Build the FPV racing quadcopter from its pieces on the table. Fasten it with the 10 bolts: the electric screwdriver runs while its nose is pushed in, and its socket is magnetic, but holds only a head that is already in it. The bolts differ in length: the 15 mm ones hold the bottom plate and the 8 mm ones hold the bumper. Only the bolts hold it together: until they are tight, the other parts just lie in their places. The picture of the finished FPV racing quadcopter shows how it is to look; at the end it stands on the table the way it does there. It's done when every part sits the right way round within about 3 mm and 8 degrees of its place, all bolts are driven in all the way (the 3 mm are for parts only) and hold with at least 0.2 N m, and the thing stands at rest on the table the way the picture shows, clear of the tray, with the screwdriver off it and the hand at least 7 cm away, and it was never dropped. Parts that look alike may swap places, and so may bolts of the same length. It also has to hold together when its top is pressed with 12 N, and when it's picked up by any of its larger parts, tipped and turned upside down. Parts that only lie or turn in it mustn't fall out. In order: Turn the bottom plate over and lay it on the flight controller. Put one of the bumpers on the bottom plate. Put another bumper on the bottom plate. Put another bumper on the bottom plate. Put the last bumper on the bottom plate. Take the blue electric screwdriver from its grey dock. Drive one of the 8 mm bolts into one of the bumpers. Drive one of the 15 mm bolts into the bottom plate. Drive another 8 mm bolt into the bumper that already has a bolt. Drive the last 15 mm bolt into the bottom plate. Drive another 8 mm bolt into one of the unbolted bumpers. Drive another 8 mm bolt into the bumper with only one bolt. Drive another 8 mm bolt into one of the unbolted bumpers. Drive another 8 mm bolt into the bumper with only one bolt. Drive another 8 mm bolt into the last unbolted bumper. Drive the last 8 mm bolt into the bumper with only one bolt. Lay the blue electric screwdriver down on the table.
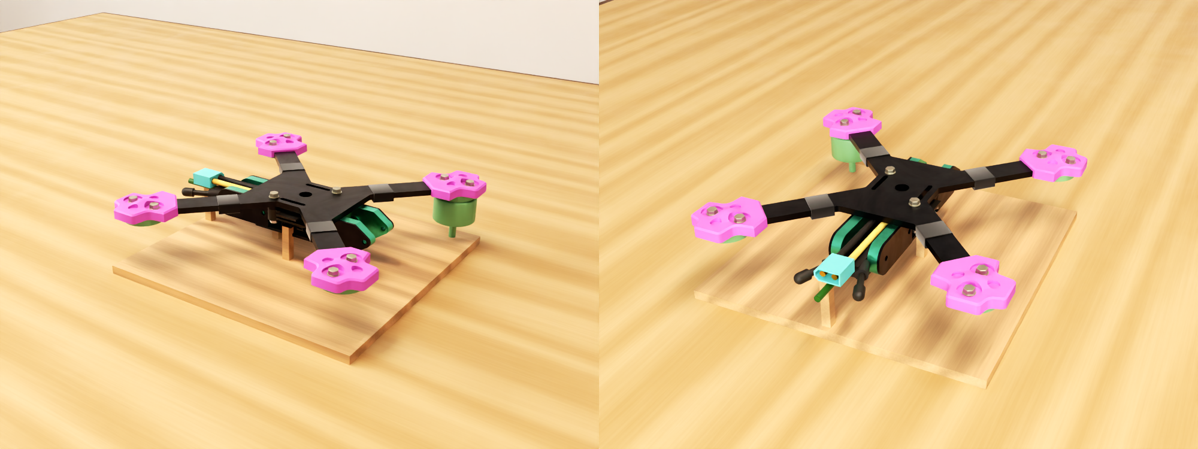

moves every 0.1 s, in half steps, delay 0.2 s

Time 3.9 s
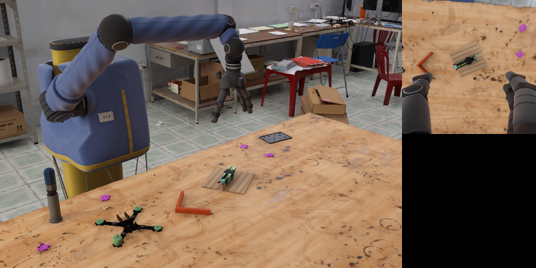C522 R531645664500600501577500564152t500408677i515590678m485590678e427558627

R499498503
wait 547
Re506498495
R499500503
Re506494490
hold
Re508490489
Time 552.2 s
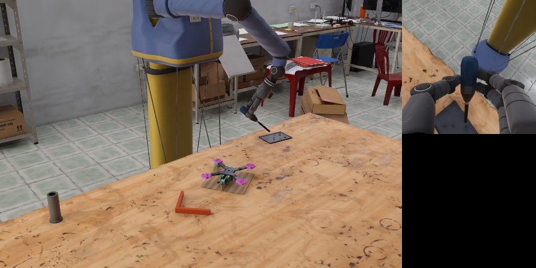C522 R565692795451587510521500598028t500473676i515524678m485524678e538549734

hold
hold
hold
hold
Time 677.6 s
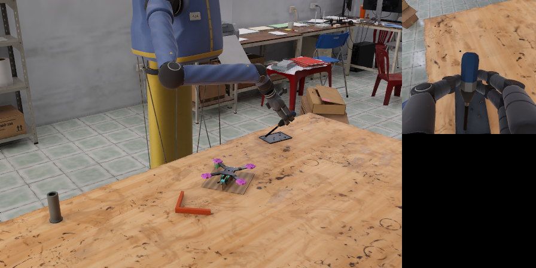C522 R611697786552581527536508407028t500474676i515524678m485524678e467619717

R496502500
R496504502
R496508511496494506500
R496510520494488512500
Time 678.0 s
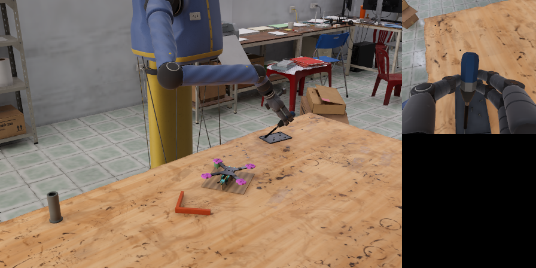C522 R611697785552581527536508407028t500474676i515524678m485524678e466620717

R500512522494486516500
R499512521495488513500
R497506512495492509500
R495502507
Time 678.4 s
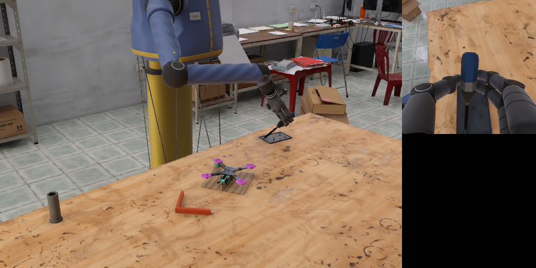C522 R611700789543585529544508410028t500474676i515524678m485524678e475618718

R496502502498500505500
R499504503499500507500
R502506504497500508500
R502508504495502509500
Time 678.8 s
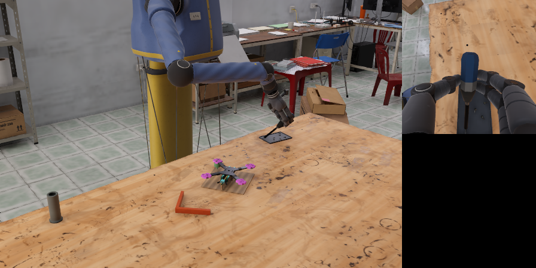C522 R611701790541587529545508411028t500474676i515524678m485524678e479617718

R502508504494502512500
R503510505494500514500
R503510505494500514500
R502508504494500512500
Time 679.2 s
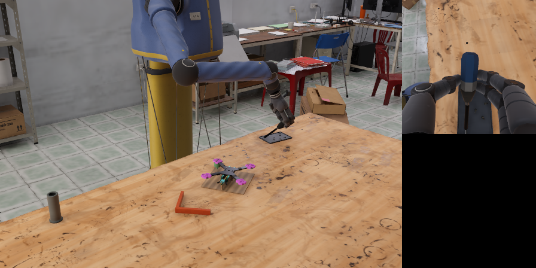C522 R612703791534590526544509411028t500474676i515524678m485524678e486616720

R504500503
R505494502499502503500
R506486504e506508508
R510482506i500481493e508514512
